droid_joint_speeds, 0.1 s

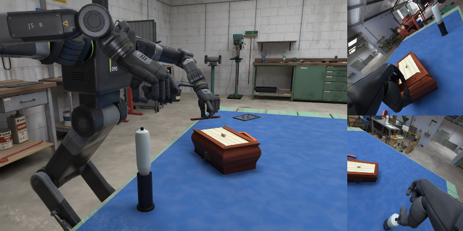R joints 56 94 -48 123 94 -54 26, 384 -335 278, -4 25 -97, 99 17 0, 20, tips 17 23 106, 17 71 108, 7 44 74, -10 40 67, -21 39 60. L joints 71 66 -95 125 42 -26 33, 400 137 125, 18 -21 -96, -64 72 -27, 8, tips 18 -31 106, 18 -62 108, 6 -45 63, -10 -43 56, -22 -42 51. Torso joints 305. Base. Camera 649 -895 401, -35 91 -24, 93 36 -1

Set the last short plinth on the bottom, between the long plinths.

[0.00, 0.00, 0.00, 0.00, 0.00, 0.00, 0.00, 0.79, 0.000, 0.000, 0.000, 0.000, 0.000, 0.000, 0.000, 0.000, 0.000, 0.000, 0.000, 0.000, 0.000, 0.000, 0.000, -0.13, -0.11, 0.09, -0.07, -0.21, -0.01, 0.15, 1.00, 0.000, 0.000, 0.000, 0.000, 0.000, 0.000, 0.000, 0.000, 0.000, 0.000, 0.000, 0.000, 0.000, 0.000, 0.000, 0.001, 0.000, 0.000, 0.00]
